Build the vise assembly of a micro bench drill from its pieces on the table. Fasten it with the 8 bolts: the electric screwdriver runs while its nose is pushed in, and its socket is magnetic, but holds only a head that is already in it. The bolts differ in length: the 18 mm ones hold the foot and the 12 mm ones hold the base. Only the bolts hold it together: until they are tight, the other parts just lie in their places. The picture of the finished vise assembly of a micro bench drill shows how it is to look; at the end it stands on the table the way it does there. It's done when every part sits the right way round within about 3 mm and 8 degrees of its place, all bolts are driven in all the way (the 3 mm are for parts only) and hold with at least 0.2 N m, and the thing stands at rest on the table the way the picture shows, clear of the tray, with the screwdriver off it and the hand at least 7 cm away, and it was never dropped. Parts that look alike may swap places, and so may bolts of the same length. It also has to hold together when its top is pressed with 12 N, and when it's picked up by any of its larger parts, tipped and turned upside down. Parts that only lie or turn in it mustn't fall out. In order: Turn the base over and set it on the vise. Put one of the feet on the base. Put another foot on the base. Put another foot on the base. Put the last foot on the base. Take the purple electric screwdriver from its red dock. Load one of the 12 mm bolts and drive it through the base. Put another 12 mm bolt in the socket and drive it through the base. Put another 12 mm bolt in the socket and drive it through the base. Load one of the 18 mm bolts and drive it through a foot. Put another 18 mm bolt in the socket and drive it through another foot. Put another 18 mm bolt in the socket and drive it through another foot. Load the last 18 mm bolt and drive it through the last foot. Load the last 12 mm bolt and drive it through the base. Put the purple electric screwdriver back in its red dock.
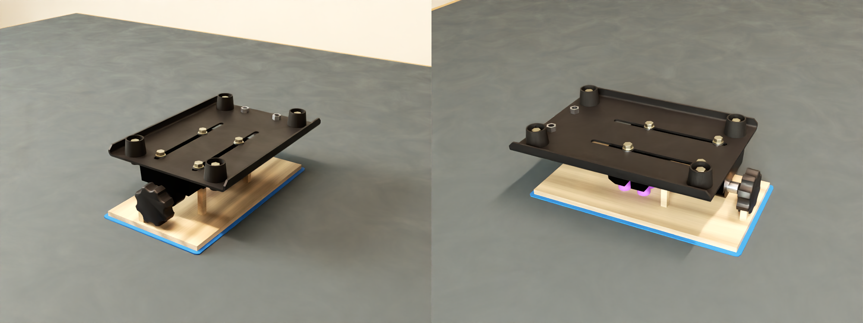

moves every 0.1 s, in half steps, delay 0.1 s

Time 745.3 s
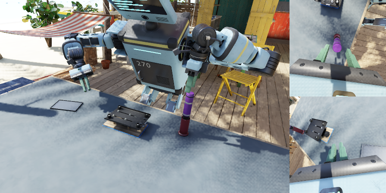C528 R431611472539567437408531476010e382573579 L551583428493600504547499588054e626556439

hold
hold
hold
hold
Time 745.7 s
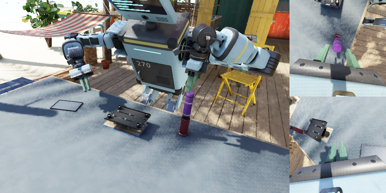C528 R431611472539567437408531476010e382573579 L551583428493600504547499588054e626556439

done
